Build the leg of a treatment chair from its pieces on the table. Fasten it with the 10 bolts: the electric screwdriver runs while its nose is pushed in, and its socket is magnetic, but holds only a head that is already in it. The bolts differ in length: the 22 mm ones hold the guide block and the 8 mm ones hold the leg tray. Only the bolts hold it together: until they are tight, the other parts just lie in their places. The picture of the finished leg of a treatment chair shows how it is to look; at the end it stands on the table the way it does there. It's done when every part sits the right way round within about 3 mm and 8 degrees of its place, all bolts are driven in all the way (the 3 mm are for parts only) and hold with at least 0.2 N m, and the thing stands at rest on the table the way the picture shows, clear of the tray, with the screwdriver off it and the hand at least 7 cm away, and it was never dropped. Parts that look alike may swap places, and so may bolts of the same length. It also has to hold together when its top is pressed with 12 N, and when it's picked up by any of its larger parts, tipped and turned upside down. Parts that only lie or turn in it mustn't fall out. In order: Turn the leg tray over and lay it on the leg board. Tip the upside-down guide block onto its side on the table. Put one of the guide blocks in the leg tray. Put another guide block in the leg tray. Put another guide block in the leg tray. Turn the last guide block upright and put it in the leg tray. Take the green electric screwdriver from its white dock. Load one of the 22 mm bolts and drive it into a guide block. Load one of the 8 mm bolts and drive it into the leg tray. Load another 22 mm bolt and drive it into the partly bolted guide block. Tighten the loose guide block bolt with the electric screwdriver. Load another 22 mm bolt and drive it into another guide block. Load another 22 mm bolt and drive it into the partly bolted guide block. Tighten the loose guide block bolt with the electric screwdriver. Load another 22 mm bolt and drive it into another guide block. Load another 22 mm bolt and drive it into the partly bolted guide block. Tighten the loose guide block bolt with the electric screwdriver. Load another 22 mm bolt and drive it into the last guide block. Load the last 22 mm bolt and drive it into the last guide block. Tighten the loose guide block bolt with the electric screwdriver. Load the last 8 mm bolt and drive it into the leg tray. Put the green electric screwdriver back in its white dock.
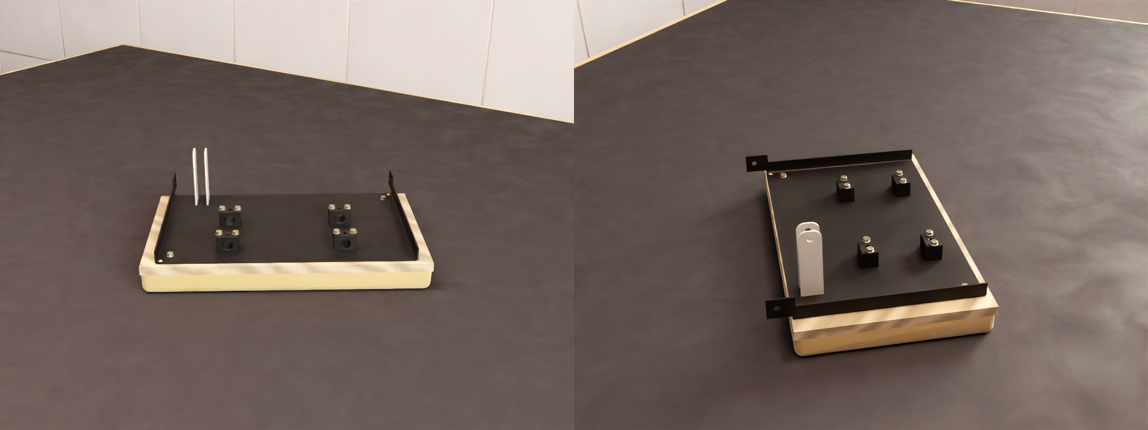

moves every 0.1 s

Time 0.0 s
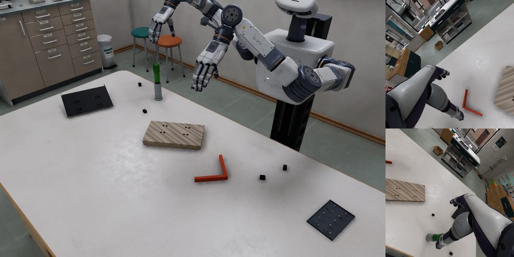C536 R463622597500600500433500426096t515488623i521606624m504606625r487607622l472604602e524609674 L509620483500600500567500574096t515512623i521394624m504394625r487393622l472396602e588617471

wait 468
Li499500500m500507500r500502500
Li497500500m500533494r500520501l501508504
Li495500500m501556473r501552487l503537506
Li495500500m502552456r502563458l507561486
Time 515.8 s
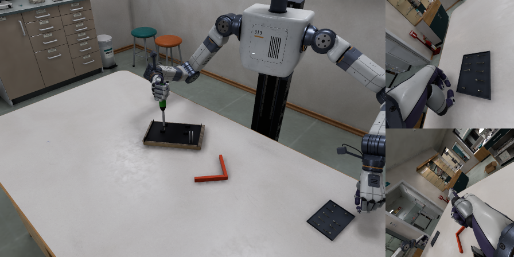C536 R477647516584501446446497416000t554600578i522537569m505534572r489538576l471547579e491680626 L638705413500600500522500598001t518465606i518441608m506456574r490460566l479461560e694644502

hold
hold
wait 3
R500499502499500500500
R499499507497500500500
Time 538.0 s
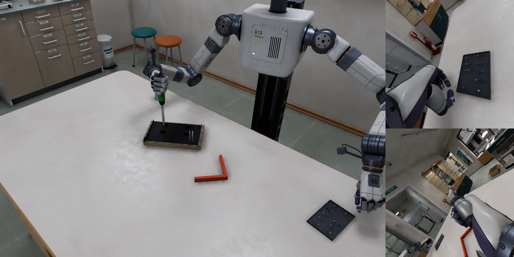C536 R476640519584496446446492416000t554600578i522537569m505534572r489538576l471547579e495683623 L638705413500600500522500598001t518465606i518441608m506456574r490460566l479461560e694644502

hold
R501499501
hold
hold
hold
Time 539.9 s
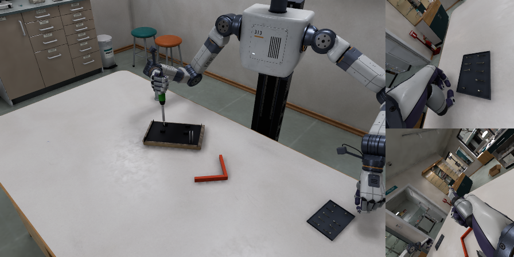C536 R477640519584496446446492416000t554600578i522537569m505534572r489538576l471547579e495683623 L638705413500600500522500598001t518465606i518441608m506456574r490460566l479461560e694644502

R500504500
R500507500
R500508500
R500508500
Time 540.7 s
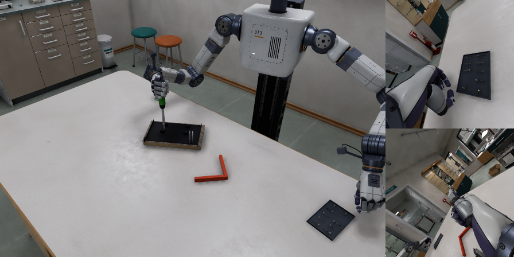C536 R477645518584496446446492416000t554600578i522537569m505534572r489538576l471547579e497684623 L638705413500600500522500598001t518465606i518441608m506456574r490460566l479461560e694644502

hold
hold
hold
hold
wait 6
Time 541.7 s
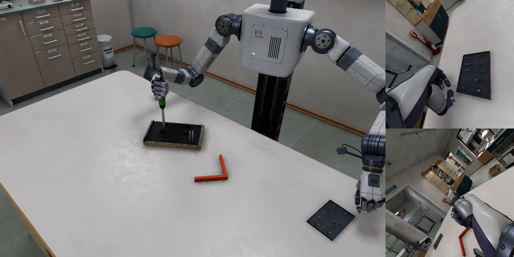C536 R477645518584496446446492416000t554600578i522537569m505534572r489538576l471547579e497684623 L638705413500600500522500598001t518465606i518441608m506456574r490460566l479461560e694644502

hold
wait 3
R501501501
R501503501
hold
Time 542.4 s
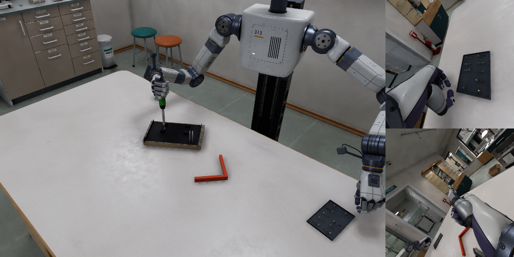C536 R477645519584496446446492416000t554600578i522537569m505534572r489538576l471547579e497684623 L638705413500600500522500598001t518465606i518441608m506456574r490460566l479461560e694644502

R500501500
hold
R500500500
hold
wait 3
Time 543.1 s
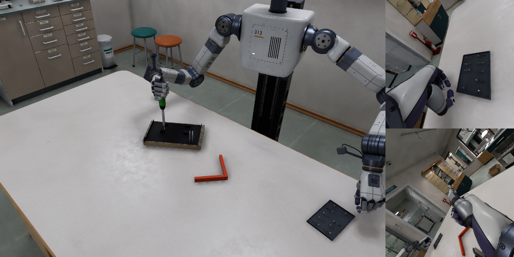C536 R477646519584496446446492416000t554600578i522537569m505534572r489538576l471547579e497684623 L638705413500600500522500598001t518465606i518441608m506456574r490460566l479461560e694644502

hold
hold
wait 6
R500500500
R501501499
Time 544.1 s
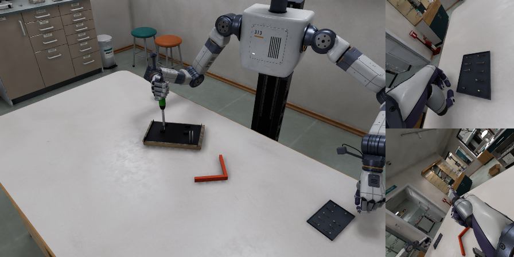C536 R477646519584496446446492416000t554600578i522537569m505534572r489538576l471547579e497684623 L638705413500600500522500598001t518465606i518441608m506456574r490460566l479461560e694644502

hold
hold
R500500500
hold
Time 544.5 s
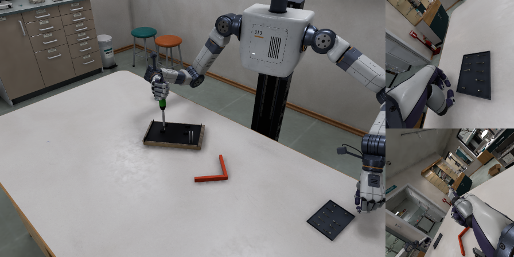C536 R477646518584496446446492416000t554600578i522537569m505534572r489538576l471547579e498685623 L638705413500600500522500598001t518465606i518441608m506456574r490460566l479461560e694644502

R500500501
hold
hold
R500500500
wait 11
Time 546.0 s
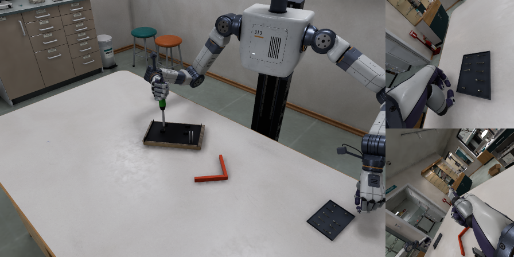C536 R477647518584496446446492416000t554600578i522537569m505534572r489538576l471547579e498685623 L638705413500600500522500598001t518465606i518441608m506456574r490460566l479461560e694644502

hold
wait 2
R501499499
hold
R502498499
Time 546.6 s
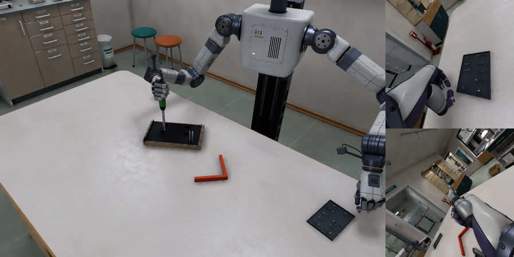C536 R477646518584496446446492416000t554600578i522537569m505534572r489538576l471547579e498685623 L638705413500600500522500598001t518465606i518441608m506456574r490460566l479461560e694644502

R501498501
hold
R499499502
R498499501
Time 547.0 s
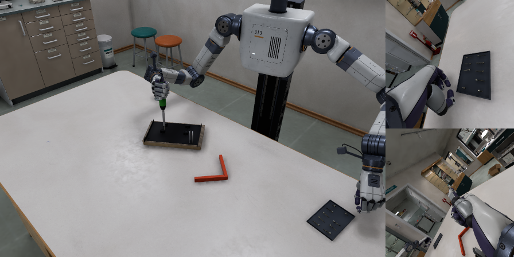C536 R477646518584496446446492416000t554600578i522536569m505534572r489538576l471547579e498685623 L638705413500600500522500598001t518465606i518441608m506456574r490460566l479461560e694644502

R498499500
R499498498
hold
R502498499
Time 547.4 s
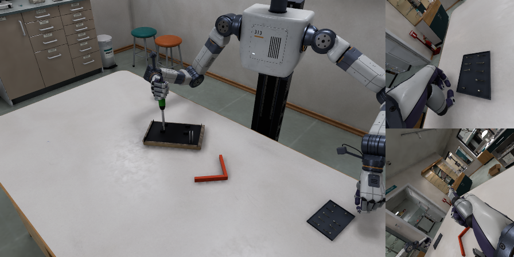C536 R476646518584496446446492416000t554600578i522536569m505534572r489538576l471547579e497684622 L638705413500600500522500598001t518465606i518441608m506456574r490460566l479461560e694644502

hold
hold
R500499501
hold
hold
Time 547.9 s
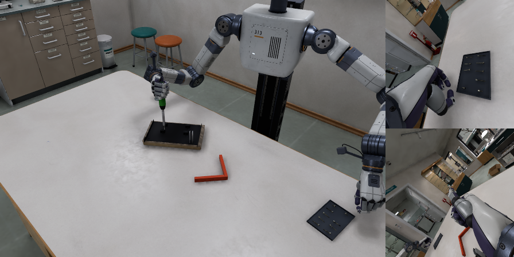C536 R477645518584496446446492416000t554600578i522536569m505534572r489538576l471547579e497684623 L638705413500600500522500598001t518465606i518441608m506456574r490460566l479461560e694644502

hold
hold
hold
hold
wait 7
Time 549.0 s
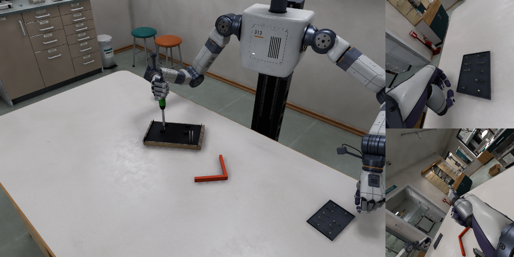C536 R477645518584496446446492416000t554600578i522536569m505534572r489538576l471547579e497684623 L638705413500600500522500598001t518465606i518441608m506456574r490460566l479461560e694644502

hold
R501499500
hold
R502498500
R501498501
R500498502
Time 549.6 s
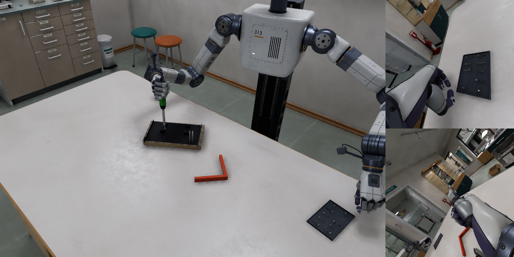C536 R477645518584496446446492416000t554600578i522536569m505534572r489538576l471547579e497684623 L638705413500600500522500598001t518465606i518441608m506456574r490460566l479461560e694644502

R498499502
R498499501
R498499499
R500498498
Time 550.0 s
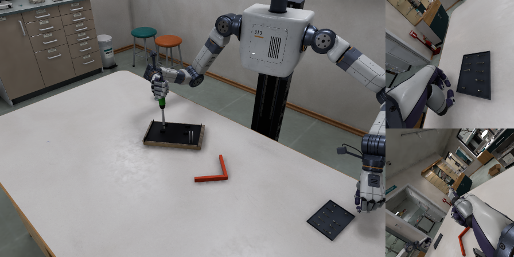C536 R477645519584496446446492416000t554600578i522536569m505534572r489538576l471547579e497684623 L638705413500600500522500598001t518465606i518441608m506456574r490460566l479461560e694644502

R501498498
R502498499
hold
hold
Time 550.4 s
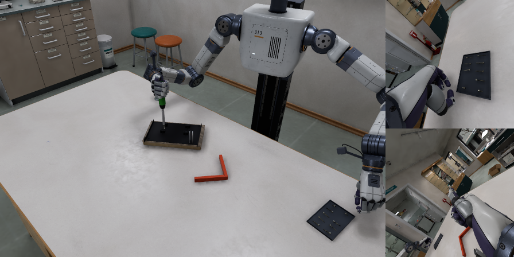C536 R477644518584496446446492416000t554600578i522536569m505534572r489538576l471547579e497684622 L638705413500600500522500598001t518465606i518441608m506456574r490460566l479461560e694644502

R500499501
hold
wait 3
Re502501497
hold
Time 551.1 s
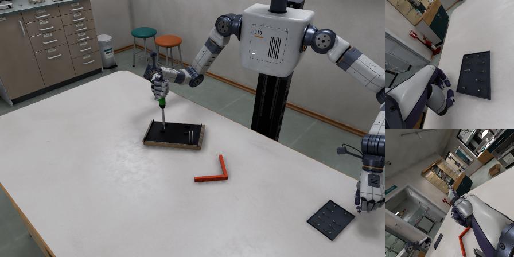C536 R477644518584496446446492416000t554600578i522536569m505534572r489538576l471547579e497684622 L638705413500600500522500598001t518465606i518441608m506456574r490460566l479461560e694644502

hold
hold
hold
hold
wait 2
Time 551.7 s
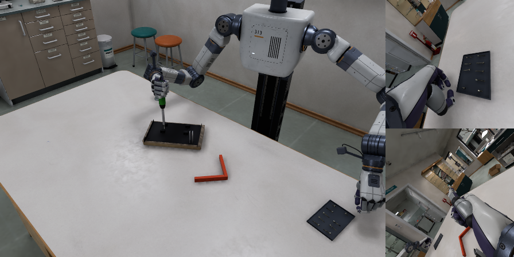C536 R477644518584496446446492416000t554600578i522536569m505534572r489538576l471547579e498684622 L638705413500600500522500598001t518465606i518441608m506456574r490460566l479461560e694644502

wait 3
R501499500
R501499500500500501500
R502499500
R502498501
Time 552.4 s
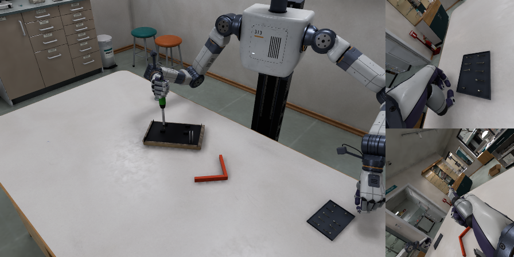C536 R477644518584496446446492416000t554600578i522536569m505534572r489538576l471547579e498684622 L638705413500600500522500598001t518465606i518441608m506456574r490460566l479461560e694644502

R501498502
R499498502
R498499501
R497499500
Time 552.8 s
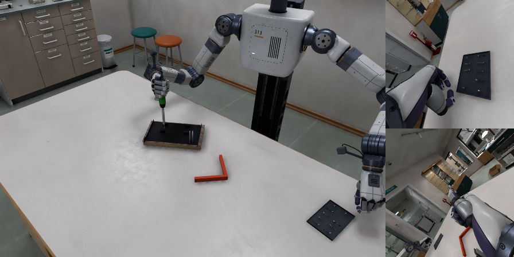C536 R477644519584496446446492416000t554600578i522536569m505534572r489538576l471547579e497684622 L638705413500600500522500598001t518465606i518441608m506456574r490460566l479461560e694644502

R498499498
R500498498
R502498498
hold
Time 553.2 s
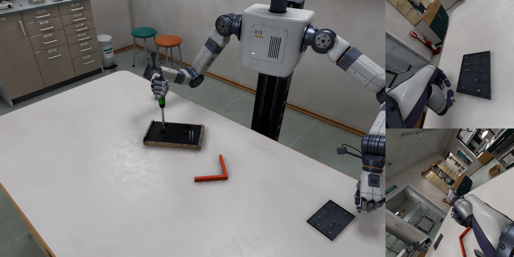C536 R477643518584496446446492416000t554600578i522536569m505534572r489538576l471547579e497684622 L638705413500600500522500598001t518465606i518441608m506456574r490460566l479461560e694644502

R502499501
R501499501
R500499501
hold
hold
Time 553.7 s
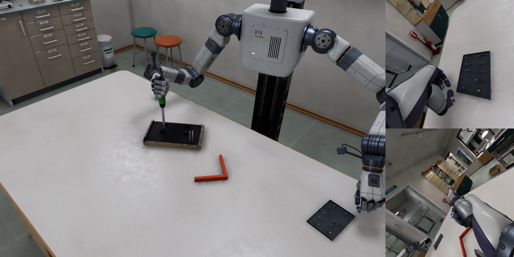C536 R477643518584496446446492416000t554600578i522536569m505534572r489538576l471547579e497684622 L638705413500600500522500598001t518465606i518441608m506456574r490460566l479461560e694644502

hold
hold
hold
hold
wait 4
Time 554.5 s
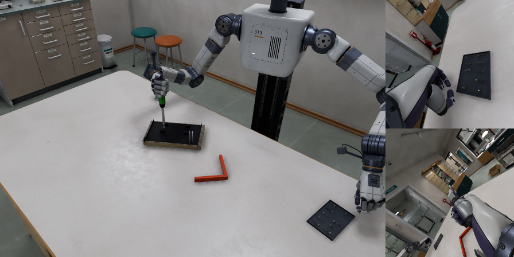C536 R477643518584496446446492416000t554600578i522536569m505534572r489538576l471547579e497684622 L638705413500600500522500598001t518465606i518441608m506456574r490460566l479461560e694644502

hold
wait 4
R501499500
R502498501
hold
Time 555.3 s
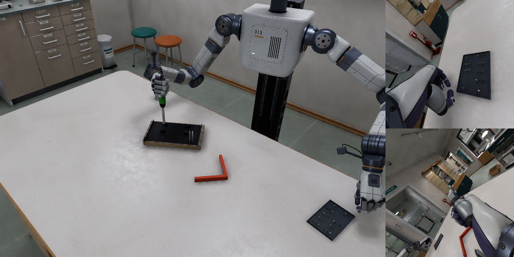C536 R477643518584496446446492416000t554600578i522536569m505534572r489538576l471547579e497684622 L638705413500600500522500598001t518465606i518441608m506456574r490460566l479461560e694644502

R501498502
R499499502
hold
R498499500
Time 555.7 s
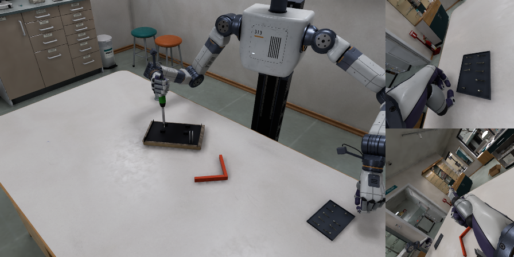C536 R477643519584496446446492416000t554600578i522536569m505534572r489538576l471547579e497684622 L638705413500600500522500598001t518465606i518441608m506456574r490460566l479461560e694644502

R498498499
R499498498
R501498498
R502498499
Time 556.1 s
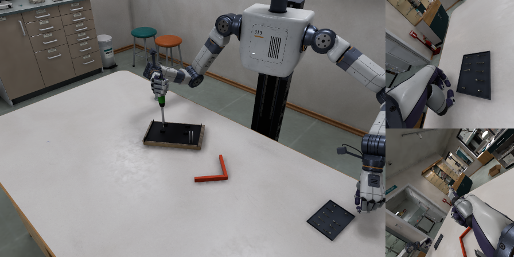C536 R477642518584496446446492416000t554600578i522536569m505534572r489538576l471547579e496684622 L638705413500600500522500598001t518465606i518441608m506456574r490460566l479461560e694644502

hold
R501499501
hold
R500499501
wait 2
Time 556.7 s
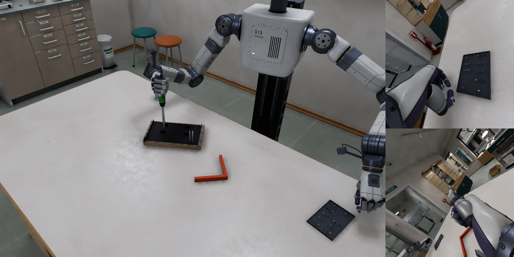C536 R477642518584496446446492416000t554600578i522536569m505534572r489538576l471547579e497684622 L638705413500600500522500598001t518465606i518441608m506456574r490460566l479461560e694644502

hold
hold
hold
hold
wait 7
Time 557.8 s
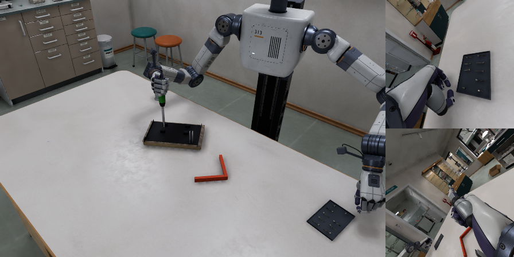C536 R477642518584496446446492416000t554600578i522536569m505534572r489538576l471547579e497684622 L638705413500600500522500598001t518465606i518441608m506456574r490460566l479461560e694644502

hold
R501499499
R501499498500500500500
R501498499
R501498501
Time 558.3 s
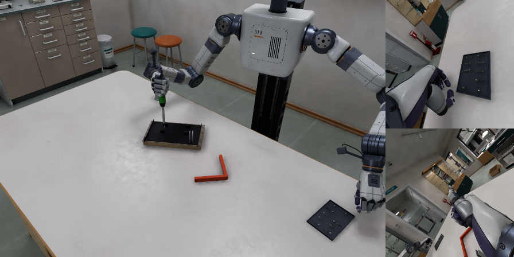C536 R477642518584496446446492416000t554600578i522536569m505534572r489538576l471547579e497684621 L638705413500600500522500598001t518465606i518441608m506456574r490460566l479461560e694644502

hold
R499499502
R498499501
R498499499
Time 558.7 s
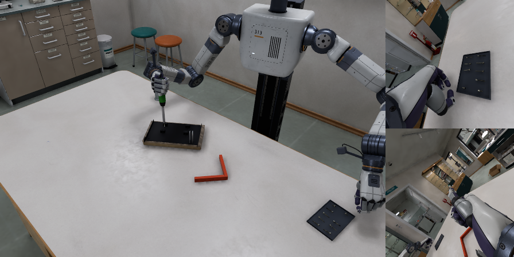C536 R477641519584496446446492416000t554600578i522536569m505534572r489538576l471547579e496684622 L638705413500600500522500598001t518465606i518441608m506456574r490460566l479461560e694644502

R499498498
R500498498
R502498499
hold
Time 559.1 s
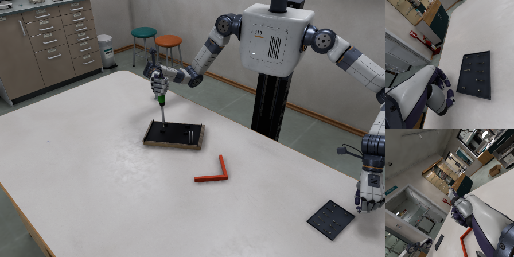C536 R477641518584496446446492416000t554600578i522536569m505534572r489538576l471547579e496684621 L638705413500600500522500598001t518465606i518441608m506456574r490460566l479461560e694644502

R502499501
hold
R500499501
hold
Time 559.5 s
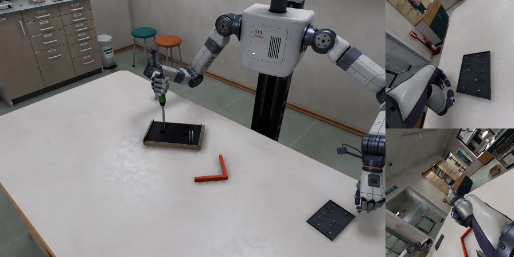C536 R477641518584496446446492416000t554600578i522536569m505534572r489538576l471547579e496684621 L638705413500600500522500598001t518465606i518441608m506456574r490460566l479461560e694644502

hold
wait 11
R500499500
hold
R501498501
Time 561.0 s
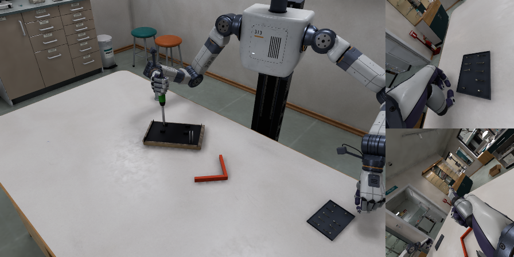C536 R477641518584496446446492416000t554600578i522536569m505534572r489538576l471547579e496684621 L638705413500600500522500598001t518465606i518441608m506456574r490460566l479461560e694644502

hold
R500498502
R499499502
R498498501
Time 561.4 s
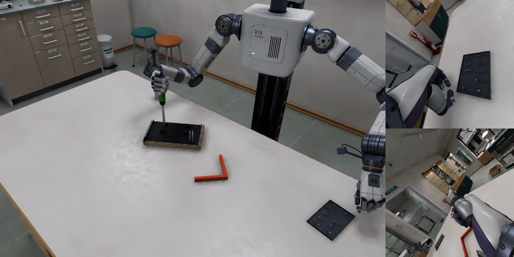C536 R477640519584496446446492416000t554600578i522536569m505534572r489538576l471547579e496684622 L638705413500600500522500598001t518465606i518441608m506456574r490460566l479461560e694644502

R498499499
R499498498
hold
R502498499
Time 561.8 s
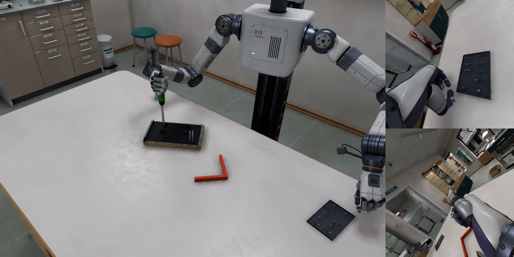C536 R476640518584496446446492416000t554600578i522536569m505534572r489538576l471547579e495683621 L638705413500600500522500598001t518465606i518441608m506456574r490460566l479461560e694644502

hold
R501498501
hold
hold
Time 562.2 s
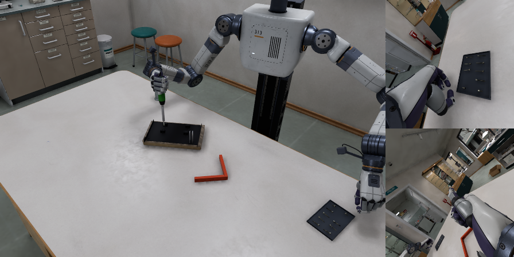C536 R477640518584496446446492416000t554600578i522536569m505534572r489538576l471547579e495683621 L638705413500600500522500598001t518465606i518441608m506456574r490460566l479461560e694644502

hold
hold
hold
hold
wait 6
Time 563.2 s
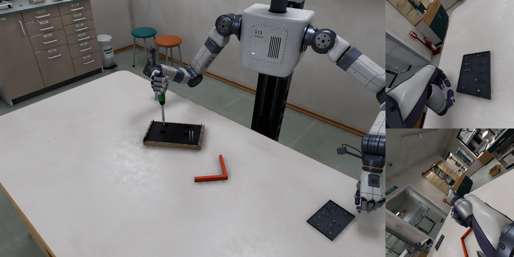C536 R477640518584496446446492416000t554600578i522536569m505534572r489538576l471547579e495683621 L638705413500600500522500598001t518465606i518441608m506456574r490460566l479461560e694644502

hold
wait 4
R501499499
R502499499
R503498500
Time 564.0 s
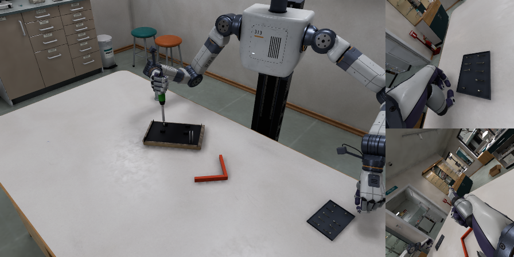C536 R477639518584496446446492416000t554600578i522536569m505534572r489538576l471547579e495683621 L638705413500600500522500598001t518465606i518441608m506456574r490460566l479461560e694644502

hold
R500499502
R498499502
R498499501
